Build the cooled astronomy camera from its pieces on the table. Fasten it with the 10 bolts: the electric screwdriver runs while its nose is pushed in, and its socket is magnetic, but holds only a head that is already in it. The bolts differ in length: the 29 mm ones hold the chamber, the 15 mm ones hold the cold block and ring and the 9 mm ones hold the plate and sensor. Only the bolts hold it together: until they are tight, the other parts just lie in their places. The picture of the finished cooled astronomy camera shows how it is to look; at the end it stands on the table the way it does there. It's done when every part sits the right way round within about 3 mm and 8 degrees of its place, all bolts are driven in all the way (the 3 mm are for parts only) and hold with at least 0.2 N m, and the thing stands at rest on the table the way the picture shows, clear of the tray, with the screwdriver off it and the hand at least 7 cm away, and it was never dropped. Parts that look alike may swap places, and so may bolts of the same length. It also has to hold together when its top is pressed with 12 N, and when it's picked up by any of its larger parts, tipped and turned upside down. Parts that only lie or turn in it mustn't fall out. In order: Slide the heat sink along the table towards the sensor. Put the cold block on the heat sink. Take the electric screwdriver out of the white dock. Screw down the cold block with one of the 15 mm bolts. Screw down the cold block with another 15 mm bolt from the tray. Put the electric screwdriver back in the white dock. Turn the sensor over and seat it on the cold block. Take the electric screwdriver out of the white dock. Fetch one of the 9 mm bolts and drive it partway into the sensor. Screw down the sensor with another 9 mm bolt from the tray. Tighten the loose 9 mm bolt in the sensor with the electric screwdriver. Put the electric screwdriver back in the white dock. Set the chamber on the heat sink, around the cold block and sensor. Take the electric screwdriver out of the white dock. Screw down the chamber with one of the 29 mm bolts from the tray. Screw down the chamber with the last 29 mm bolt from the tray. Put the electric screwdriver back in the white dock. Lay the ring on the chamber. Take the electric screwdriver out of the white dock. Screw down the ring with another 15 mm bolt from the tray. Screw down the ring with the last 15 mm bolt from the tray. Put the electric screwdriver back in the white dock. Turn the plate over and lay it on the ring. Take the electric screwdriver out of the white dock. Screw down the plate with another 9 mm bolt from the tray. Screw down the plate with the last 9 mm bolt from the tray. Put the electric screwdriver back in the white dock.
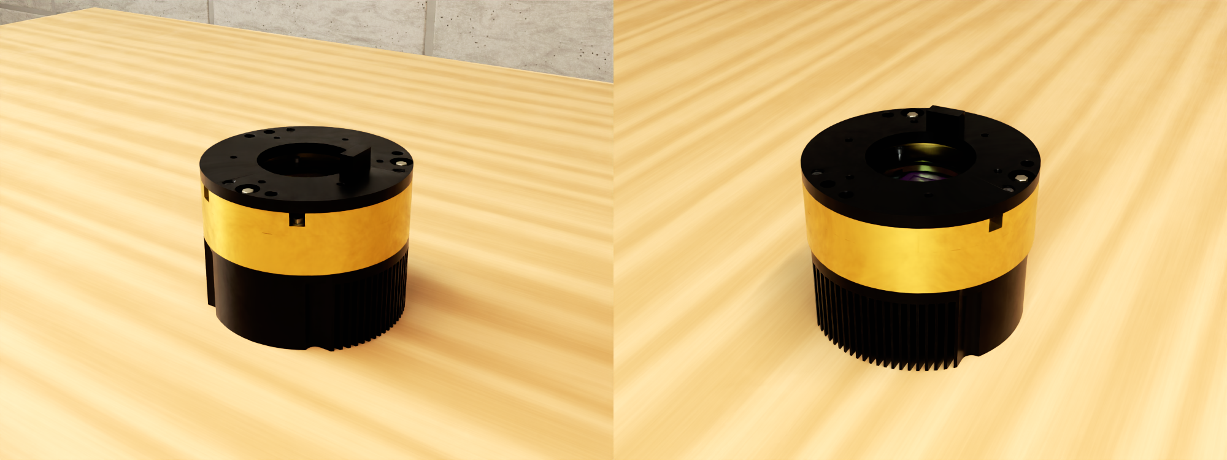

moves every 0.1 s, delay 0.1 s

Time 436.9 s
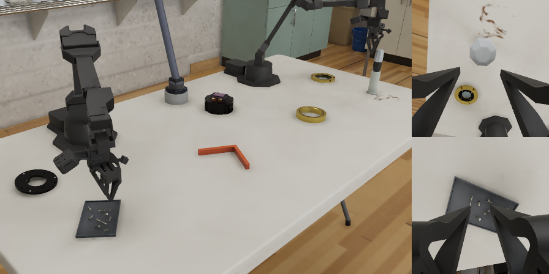C527 R440663481502600500545499411030 L684631723503600498449499414059

R494513498
R497506499
hold
hold
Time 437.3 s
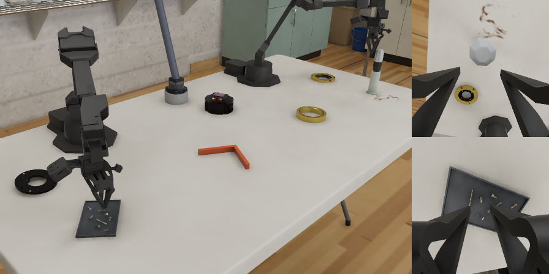C527 R437668480501600501542500409030 L684631723503600498449499414059

hold
hold
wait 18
L503490498
L508492494499500496500
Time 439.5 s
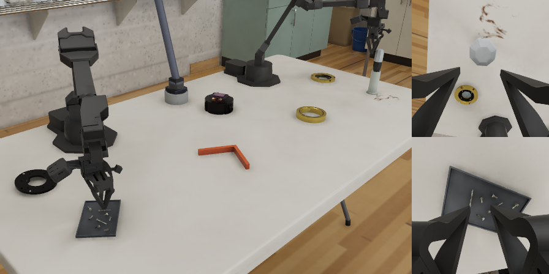C527 R437668481501600501542500409030 L684631723503600498449499414059

L512497491498500496500
L515505488
L516510488
L516512489
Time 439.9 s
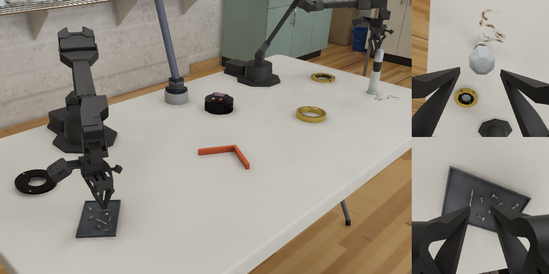C527 R437668481501600501542500409030 L687632721504600497450499414059

L514512491499500498500
L510511492499500499500
L507508494
L504503495
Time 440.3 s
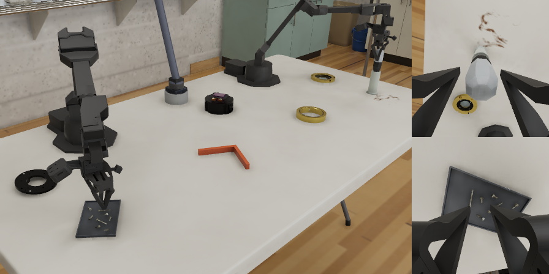C527 R437668481501600501542500409030 L691638719504600497450499414059

L503499497
hold
hold
hold
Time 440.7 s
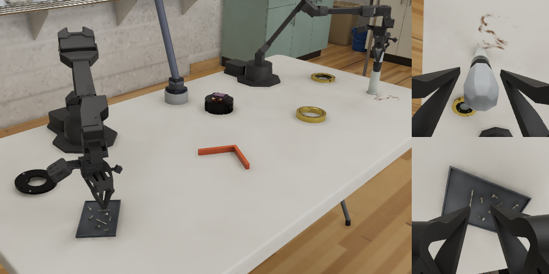C527 R437668481501600501542500409030 L691639718504600496450499414059

L500496498
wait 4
L500498498
L500501498
L500502498
hold
hold
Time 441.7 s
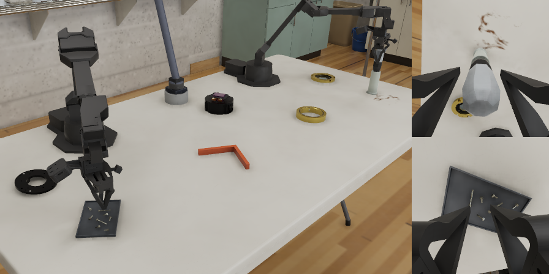C527 R437669481501600501542500409030 L691641718504600496450499414059

hold
hold
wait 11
L500495498499500499460
L500495498499500499460
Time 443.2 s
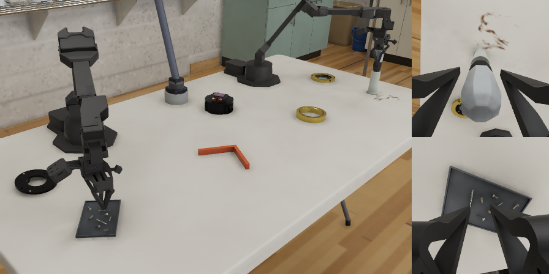C527 R437669481501600501542500409030 L691642718504600496450499414059

L500495498500500499460
L500495498500500499460
L500495498500500499460
hold
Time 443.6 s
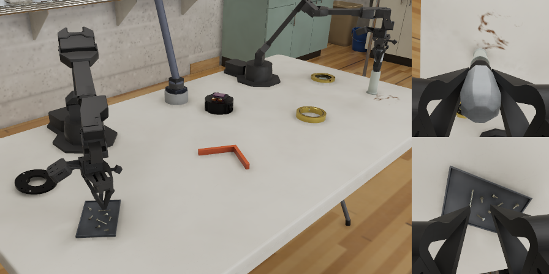C527 R437669481501600501542500409030 L691642718504600497450499414033

hold
hold
hold
hold
hold
hold
hold
hold
hold
L500494498
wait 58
R501497498498500499480
R501502498499500500500
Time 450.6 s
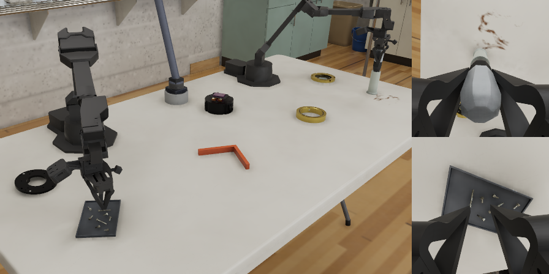C527 R436669481501600501542501409030 L691642718504600497450499414033

R502507498
R503511499499500500500
R504511499
R504508500
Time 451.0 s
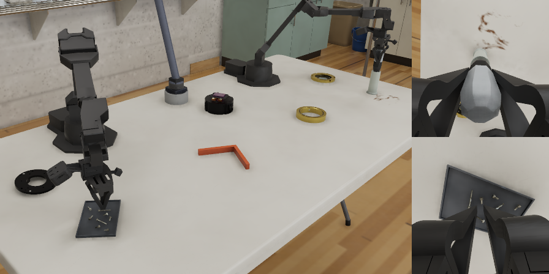C527 R437671480501600501542500409010 L691642718504600497450499414033

R503505500
hold
R502500499
R502499499
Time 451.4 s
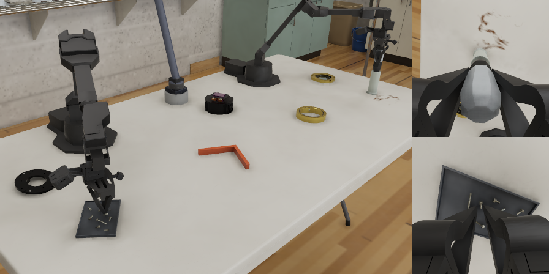C527 R437674481501600501542500409010 L691642718504600497450499414033

hold
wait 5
R501497497
R500496495
hold
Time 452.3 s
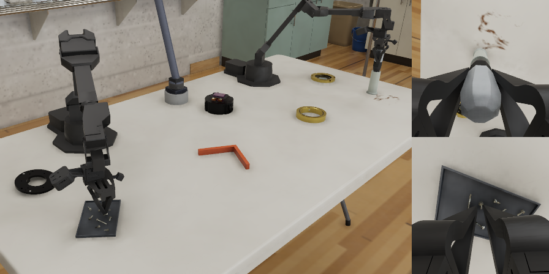C527 R437674481501600501542500409010 L691642718504600497450499414033

R500494494498500500500
hold
R500494495
hold
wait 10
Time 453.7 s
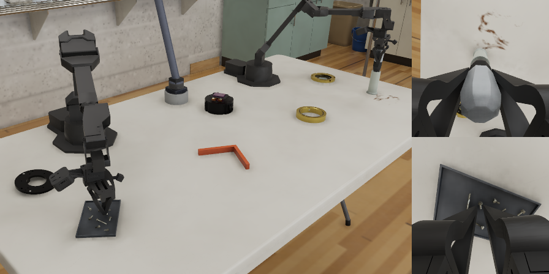C527 R437674480501600501542501409010 L691642718504600497450499414033

hold
R501496495
R501497495
R501500496
R500501497
R500501498
hold
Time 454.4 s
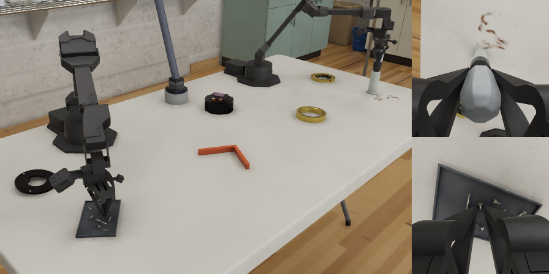C527 R437675480501600501542500409010 L691642718504600497450499414033

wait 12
R500495498
R502490496497500499500
R503486495
R503485495
R504485495496500499491
hold
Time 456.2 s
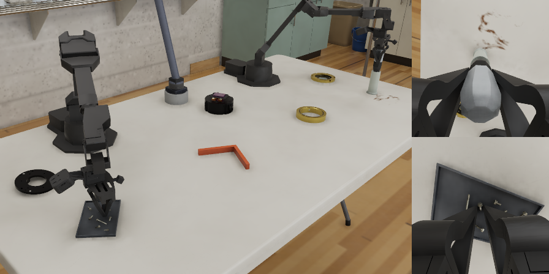C527 R437676480501600501542500409010 L691642718504600497450499414033

hold
R503485494
hold
hold
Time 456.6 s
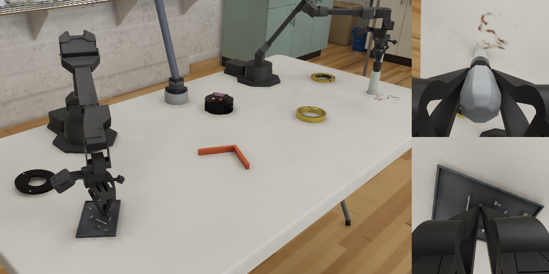C527 R437676480501600501542500409002 L691642718504600497450499414033

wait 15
R503483494 L500493498
R504473494495500498500 L501484498499501498500
R506461494 L501474498500501497500
R511453496494500496500 L501463498
R519449497493499495500 L500455499
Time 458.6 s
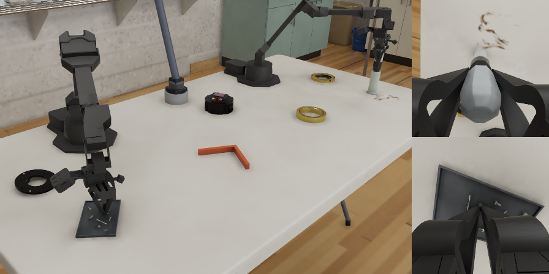C527 R437675481500600501542501409002 L691641718503600497450499414033

R534455501493498493500 L499449500499501496500
R548464506494497492500 L497445501499501495500
R561478512497496491500 L496442500498502494500
R568489517499495490500 L494442497497503493500
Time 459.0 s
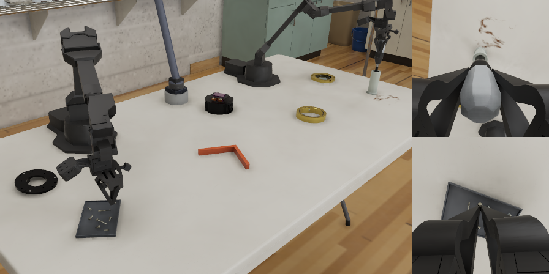C527 R445667482505600499543497410002 L691629718505600497449500414033

R572492523500494489500 L492448490497505493500
R573494528500494489500 L489453480497509493500
R572493532500495489500 L484457467496514492500
R571490535500495489500 L479459456495520491500
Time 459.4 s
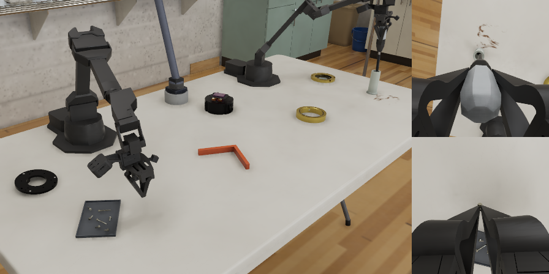C527 R465666489514599501547494412002 L689615717510599495446501416033

R569489538501495490500 L475466447494523491500
R568488541502495490500 L472471443494525492500
R565487543502495490500 L468472442493526491500
R563487545503495489500 L465471442492526491500
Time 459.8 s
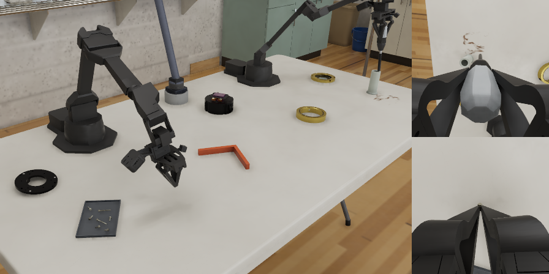C527 R485665502523597505551492414002 L684612702511599489428500430033

R560487547503495489500 L462469444492526491500
R559487549504495489500 L459470445492526491500
R558486553504495490500 L457471447492525491500
R557484557505495490500 L455472449491525491500
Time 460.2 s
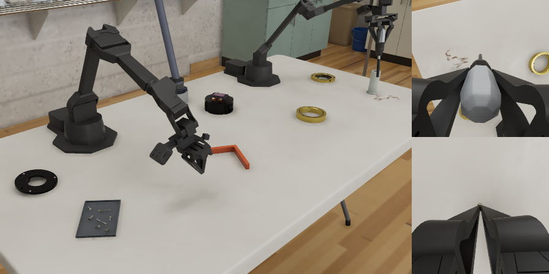C527 R502663516532594511555491417002 L675612684509598482412500453033

R555482561505495490500 L453472451491525492500
R552481563506495490500 L451472454490525492500
R549481563506496491500 L448472456490524492500
R547481563506496491500 L445471458490524492500
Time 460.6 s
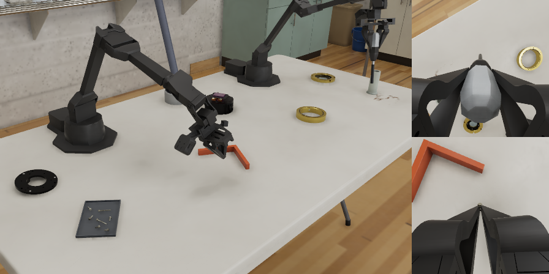C527 R518661535539590519558492419002 L663613667506597475402501478033

R543483564507496492500 L442471460489525492500
R540484567507495492500 L439471461489525493500
R534484569508495493500 L439472463489525493500
R530483572508496493500 L438472466489524493500
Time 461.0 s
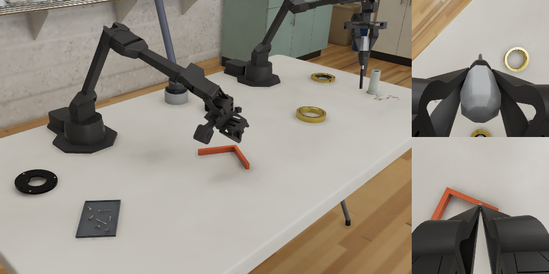C527 R530657555543586528562495421002 L648613654502595468400503504033

R526482574509496493500 L438474470488523494500
R523482575509496494500 L436475474488523494500
R519480576509496494500 L436475477487522494500
R516477575509496495500 L436475480487522494500
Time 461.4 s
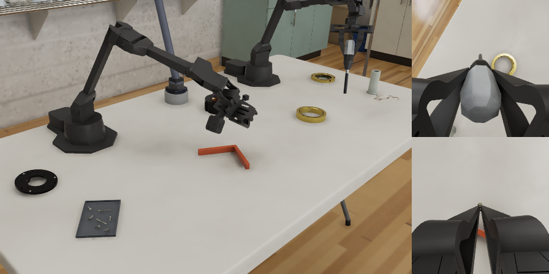C527 R538655577546580538565499424002 L631614642495593463405507529033

R512468570508496493500 L436474481487522495500
R508459563506497492500 L435474482487522495500
R505457552504498492500 L434473484487521496500
R502456542502498492500 L433472487487521496500
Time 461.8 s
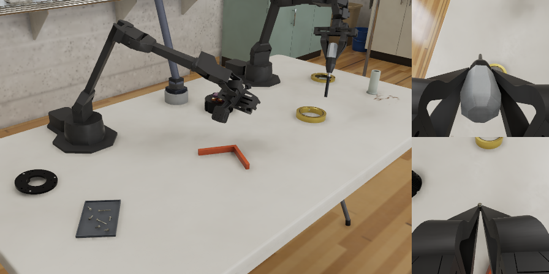C527 R541652599546575547568504427002 L612615635488590458415513550033

R500461530501499493500 L432472491487521496500
R500467520 L432474495487521496500
L432475498487521497500
R501474505 L432475501486521497500
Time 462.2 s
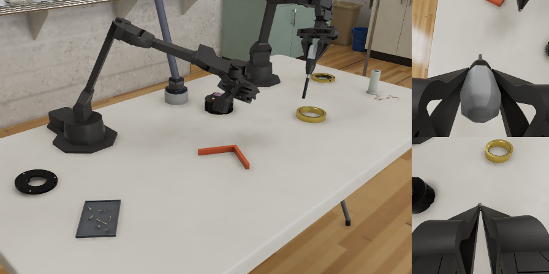C527 R542647610547573549569504428002 L593615630480587455429519567033

L434475504486520498500
L435475506486520498500
L436476508486520498500
L436477509486519498500
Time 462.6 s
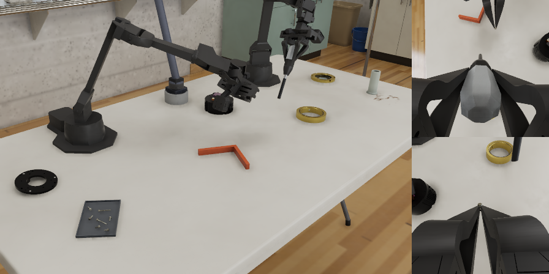C527 R542647611547574549569504428002 L574616629472584454446526580033

L439477510486518499500
L445476511487516499500
L457476511489512500500
L469476510490509500500
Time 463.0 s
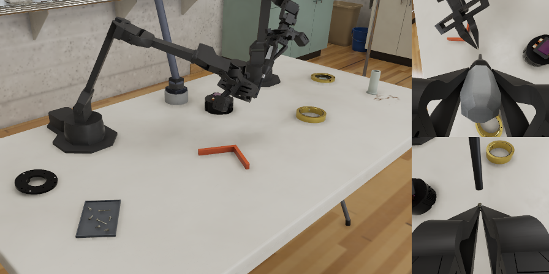C527 R542647611547574549569504428002 L555616630464581454463533587033

L481476508
hold
hold
hold
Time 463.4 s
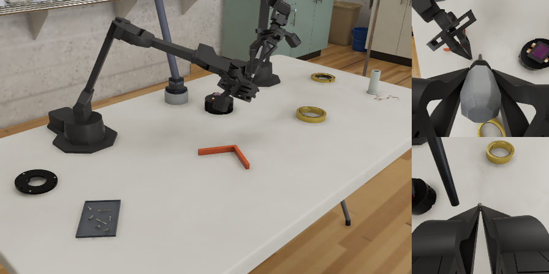C527 R542647611547574549569504428002 L548617632461580455470536589033

hold
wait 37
R497477504
R492479508501500495500
R486481512
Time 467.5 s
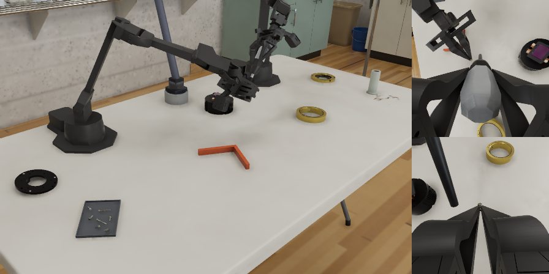C527 R541647611547574549569504428002 L548617632461580454470536589033

R483481515
R484480515501500495500
R487480512
R492479509
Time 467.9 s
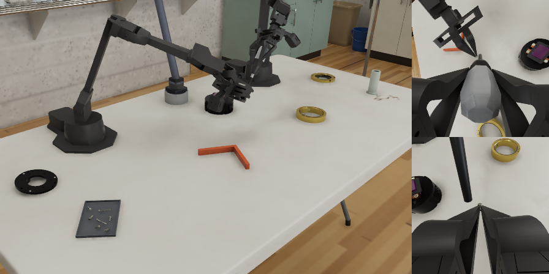C527 R537648614546573550570505428002 L548617632461580454470536589033

hold
hold
hold
hold
